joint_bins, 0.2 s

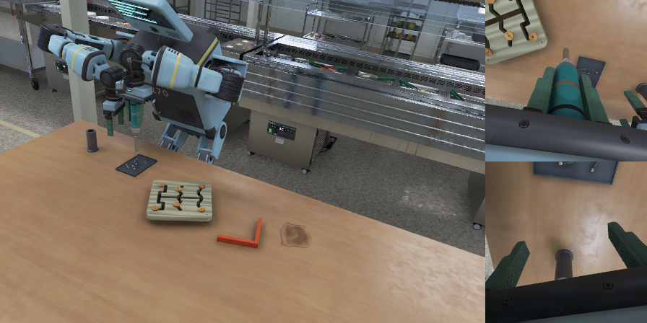R joints 139 25 -107 123 -80 74 -15, 378 -70 141, 0 0 -100, 94 34 0, 100. L joints 136 31 -85 93 104 -102 64, 516 142 287, 0 0 -100, 0 -100 0, 30. Torso joints 367. Base. Camera 1460 918 838, -81 -32 -50, -42 90 11

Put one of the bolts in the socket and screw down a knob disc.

128 128 128 129 128 128 129 232 128 128 128 129 128 128 129 3 128 126 154 128
